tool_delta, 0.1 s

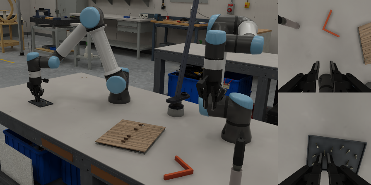R -639 669 2006, 2 100 5, 81 1 -58, 10. L 304 427 1272, 0 100 -2, -75 1 66, 28. Camera 698, 1 29 96, 100 -3 0

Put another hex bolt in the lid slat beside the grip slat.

R500500501500500500490 L500500500
